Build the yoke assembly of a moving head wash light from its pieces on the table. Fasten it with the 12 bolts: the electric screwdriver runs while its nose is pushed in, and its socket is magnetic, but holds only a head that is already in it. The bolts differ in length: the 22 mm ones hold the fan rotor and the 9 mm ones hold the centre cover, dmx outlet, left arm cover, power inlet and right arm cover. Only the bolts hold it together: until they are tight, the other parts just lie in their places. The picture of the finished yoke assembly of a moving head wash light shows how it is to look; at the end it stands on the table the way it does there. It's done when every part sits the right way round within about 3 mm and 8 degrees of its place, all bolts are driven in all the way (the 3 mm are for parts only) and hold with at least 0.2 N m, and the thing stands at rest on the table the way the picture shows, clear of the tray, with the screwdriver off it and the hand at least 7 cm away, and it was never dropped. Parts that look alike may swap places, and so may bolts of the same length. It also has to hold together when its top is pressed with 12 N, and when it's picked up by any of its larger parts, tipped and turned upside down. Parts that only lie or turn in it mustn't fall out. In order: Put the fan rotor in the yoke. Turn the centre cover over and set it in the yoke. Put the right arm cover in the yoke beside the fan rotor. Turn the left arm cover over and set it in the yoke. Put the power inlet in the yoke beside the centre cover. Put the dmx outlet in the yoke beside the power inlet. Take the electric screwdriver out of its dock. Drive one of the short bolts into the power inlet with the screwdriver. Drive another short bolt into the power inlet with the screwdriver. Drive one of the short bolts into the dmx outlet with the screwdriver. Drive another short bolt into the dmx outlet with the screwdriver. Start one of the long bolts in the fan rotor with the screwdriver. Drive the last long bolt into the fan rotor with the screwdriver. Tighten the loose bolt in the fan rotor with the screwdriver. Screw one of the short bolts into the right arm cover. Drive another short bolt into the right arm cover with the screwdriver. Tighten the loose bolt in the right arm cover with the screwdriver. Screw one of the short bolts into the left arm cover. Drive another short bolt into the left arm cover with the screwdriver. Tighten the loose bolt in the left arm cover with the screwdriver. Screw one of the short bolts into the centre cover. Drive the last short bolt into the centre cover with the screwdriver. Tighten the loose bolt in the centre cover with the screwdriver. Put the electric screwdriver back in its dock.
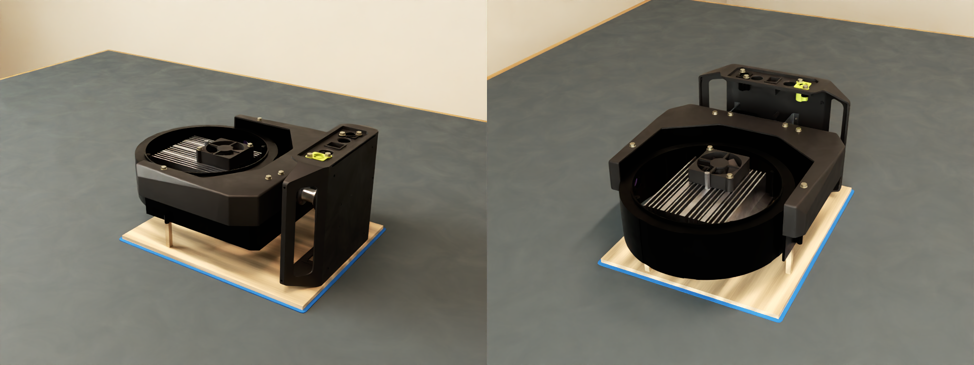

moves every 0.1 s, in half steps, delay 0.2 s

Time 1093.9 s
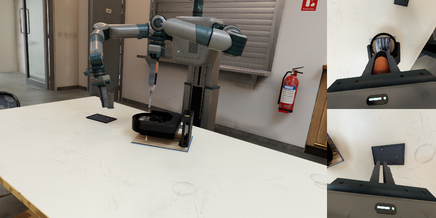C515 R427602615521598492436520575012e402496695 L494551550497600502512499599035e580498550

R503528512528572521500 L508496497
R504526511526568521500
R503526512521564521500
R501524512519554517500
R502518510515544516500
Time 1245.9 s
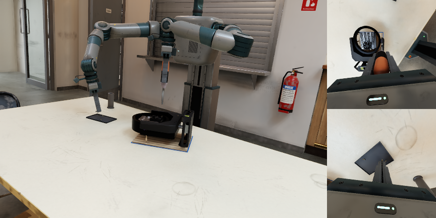C515 R416610620522597506473501596001e405496686 L509551574499600500507500600035e592496549

Re503504493 L581500442
L568512452
L550514468
L535518481
L519512491
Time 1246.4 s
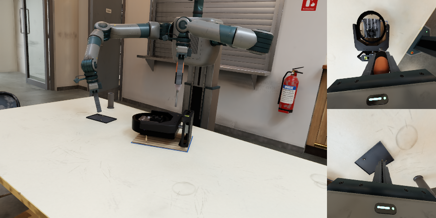C515 R417609619522597506473500596001e405496686 L525551562498600501507499600035e611494549

L508504497
hold
hold
hold
hold
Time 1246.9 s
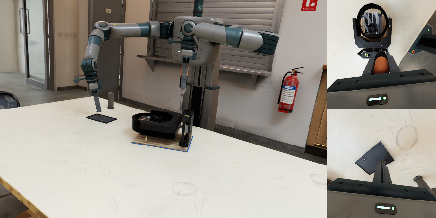C515 R417610620522597506473500596001e405496686 L529554560499600501507499600035e614495550

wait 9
L501500503
L498506504
L496516505
L493524506
L494524508
L495518506
hold
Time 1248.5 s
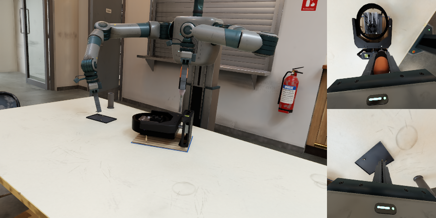C515 R417610620522597506473500596001e405496686 L528557560499600501507499600035e613497550

L498500504
hold
hold
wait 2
L501496503
L499500502
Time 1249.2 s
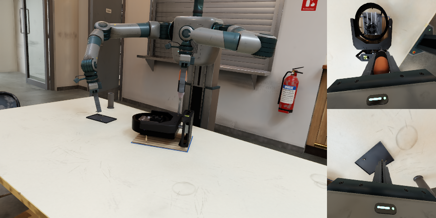C515 R417610620522597506473500596001e405496686 L527559561499600501507499600035e612498550

L499504502
L499506502
L501506503
hold
hold
hold
